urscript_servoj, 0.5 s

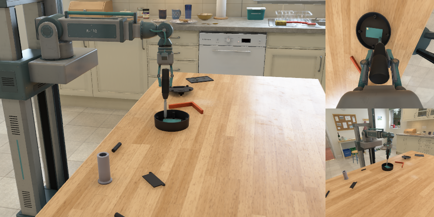R joints -8 89 17 17 -12 -88 84, 550 28 181, 4 -20 -98, -97 -25 1, 33. Torso joints 685. Base. Camera 947 -1537 674, -24 90 -36, 97 25 -2
servoj([-0.1483, 1.5478, 0.017, 0.017, -0.2048, -1.5342, 1.4732])
rq_move(167)
set_torso([0.685])
set_base([0.000, 0.000, 0.0000])

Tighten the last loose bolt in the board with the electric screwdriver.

servoj([-0.1427, 1.5349, 0.018, 0.017, -0.1970, -1.5198, 1.4702])
rq_move(193)
